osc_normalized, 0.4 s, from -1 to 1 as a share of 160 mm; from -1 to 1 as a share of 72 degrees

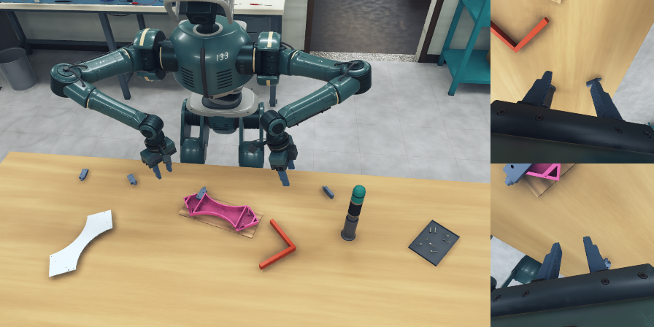R 361 -132 97, 0 0 -100, 79 -61 0, 36. L 400 304 172, 4 25 -97, -98 17 1, 63. Base. Camera 1279 315 1123, -69 -12 -72, -13 99 -4

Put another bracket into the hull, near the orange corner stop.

[-0.027, -0.336, 0.015, 0.006, -0.001, 0.517, 0.40, 0.000, 0.000, 0.000, 0.000, 0.000, 0.000, -0.15, 0.000, 0.000, 0.000]
